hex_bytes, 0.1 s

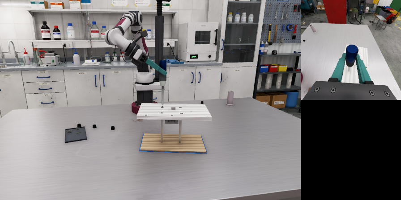R 54 135 875, 82 57 3, 4 0 -100, 30. Camera 449, 0 28 96, 100 1 0

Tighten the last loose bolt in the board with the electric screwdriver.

800800800800800800FFF
